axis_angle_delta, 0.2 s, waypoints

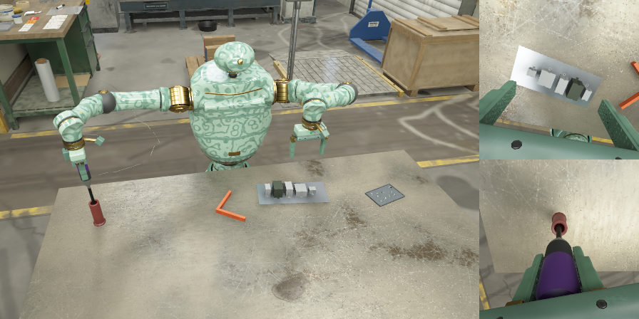R 451 -617 254, 0 0 -100, 98 21 0, 37. L 512 215 279, 0 0 -100, 0 -100 0, 110. Base. Camera 1582 -277 1090, -79 17 -59, 20 98 1

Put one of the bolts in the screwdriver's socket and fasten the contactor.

right position: 0.1 0.2 2.7; rotation: -0.95 0.31 0.07 0.2; gripper: 2.0
left position: 0.0 0.0 0.0
base: 0.0 0.0 0.0
